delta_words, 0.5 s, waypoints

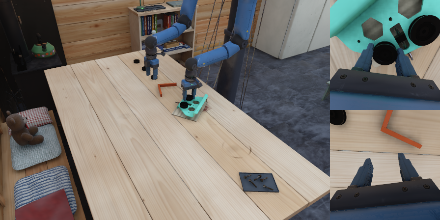R -81 784 1437, 0 100 -1, 68 -1 -74, 58. L 153 845 1270, 0 100 0, -93 0 -36, 50. Base. Camera 891, 0 60 80, 100 -1 0

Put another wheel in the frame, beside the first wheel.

R right 0 L left 2 down 1 near 5 tipaway 0 close 10 B500500500
